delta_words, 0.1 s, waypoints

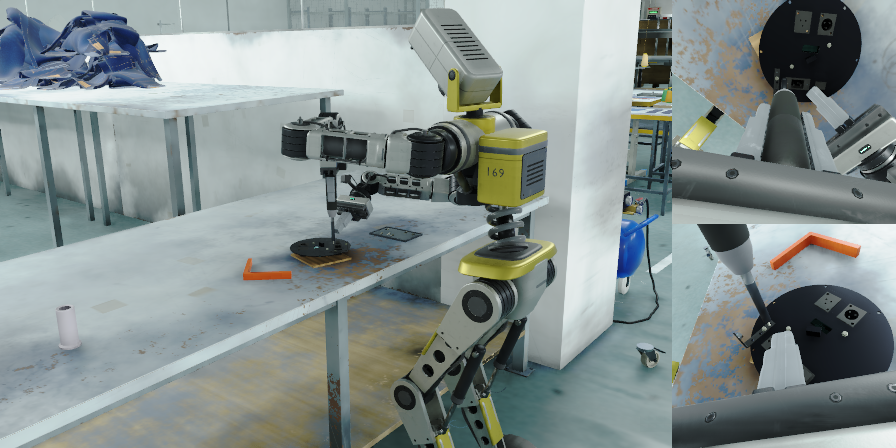R -10 570 1963, -50 51 -70, -81 0 58, 0. L -24 454 1907, 1 100 1, 14 -1 99, 30. Base. Camera 649, -1 27 96, 100 3 0

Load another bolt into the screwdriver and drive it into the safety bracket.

R left 37 down 18 near 38 tipaway 1 ccw 2 tipright 1 L left 6 down 8 near 11 cw 1 close 10 B500500500
